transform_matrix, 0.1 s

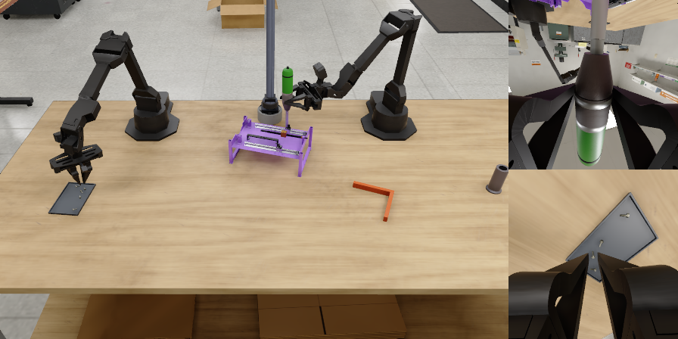R 473 -610 68, -3 -14 -99, 67 -74 8, 11. L 207 47 208, 33 -94 4, 94 33 0, 36. Camera 1519 -42 956, -78 -1 -63, -1 100 -1
right matrix: 0.739 0.673 -0.032 0.473 0.663 -0.735 -0.138 -0.610 -0.116 0.081 -0.990 0.068; gripper: 0.011
left matrix: 0.015 0.944 0.329 0.207 -0.036 0.329 -0.944 0.047 -0.999 0.003 0.039 0.208; gripper: 0.036

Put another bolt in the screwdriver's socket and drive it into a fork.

right matrix: 0.850 0.527 -0.023 0.474 0.525 -0.849 -0.057 -0.621 -0.050 0.036 -0.998 0.063
left matrix: 0.015 0.944 0.329 0.207 -0.035 0.329 -0.944 0.047 -0.999 0.003 0.038 0.209; gripper: 0.026
